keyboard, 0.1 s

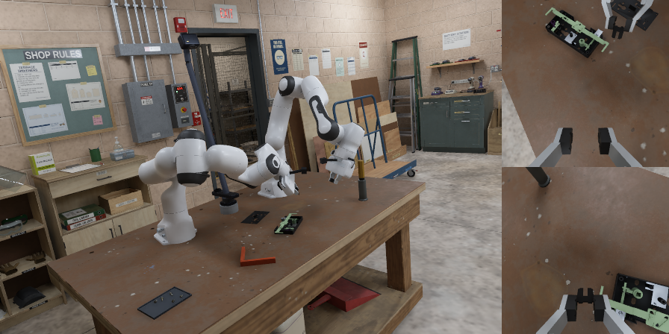R 153 507 1684, 52 85 12, -14 23 -96, 18. L 335 476 1667, -51 85 -12, -24 0 97, 28. Camera 643, -3 21 98, 99 13 0

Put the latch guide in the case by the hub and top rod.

R> a6 f12 s10 k1 e2 j6 x5 L> d12 r1 w5 l2
